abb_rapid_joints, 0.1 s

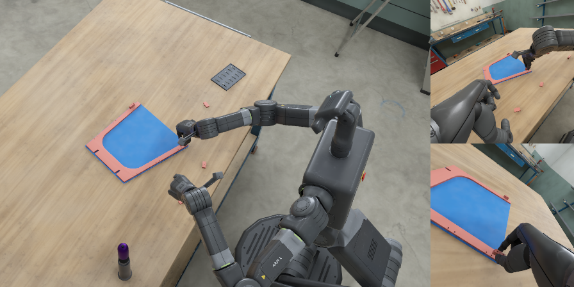R joints 74 1 -62 76 17 -103 78, 607 13 46, 1 0 -100, 90 -43 1, 0, tips 15 38 124, 16 55 126, 7 45 63, -10 43 56, -22 42 51. L joints 57 74 -25 116 96 -74 23, 449 285 193, -11 -33 -94, -94 34 0, 28, tips 16 -17 107, 16 -77 108, 6 -44 74, -10 -40 66, -22 -39 60. Torso joints 182. Base. Camera 157 1080 1631, 17 -57 -80, -89 -43 12
T_ROB_R: MoveAbsJ [73.6,0.6,-61.7,76.1,17.2,-103.2,78.2], vmax, fine, tool0;
T_ROB_R: g_MoveTo 0.0;
T_ROB_R: Set_thumb [15.1,37.6,124.2];
T_ROB_R: Set_index [16.1,55.0,126.0];
T_ROB_R: Set_middle [6.7,45.1,63.0];
T_ROB_R: Set_ring [-10.0,43.4,55.8];
T_ROB_R: Set_little [-21.8,42.0,51.1];
T_ROB_L: MoveAbsJ [57.0,74.2,-25.1,115.5,96.4,-74.4,22.9], vmax, fine, tool0;
T_ROB_L: g_MoveTo 28.4;
T_ROB_L: Set_thumb [15.7,-16.8,106.6];
T_ROB_L: Set_index [16.2,-76.9,107.6];
T_ROB_L: Set_middle [6.1,-43.5,74.1];
T_ROB_L: Set_ring [-9.9,-40.2,65.9];
T_ROB_L: Set_little [-21.6,-38.9,59.5];
Set_torso [181.8];
Set_base [0.0,0.0,0.0];

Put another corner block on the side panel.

T_ROB_R: MoveAbsJ [73.6,-0.3,-62.7,75.2,15.6,-102.8,79.2], vmax, fine, tool0;
T_ROB_R: Set_thumb [16.6,49.5,120.3];
T_ROB_R: Set_index [18.1,42.9,121.7];
T_ROB_R: Set_ring [-10.1,43.0,55.6];
T_ROB_R: Set_little [-21.4,42.1,51.2];
T_ROB_L: g_MoveTo 28.5;
T_ROB_L: Set_thumb [14.9,-16.7,106.5];
T_ROB_L: Set_index [15.9,-77.3,107.5];
T_ROB_L: Set_middle [6.1,-44.0,73.9];
T_ROB_L: Set_ring [-9.9,-39.8,65.6];
T_ROB_L: Set_little [-21.5,-38.9,59.6];
Set_base [0.0,-0.2,0.0];
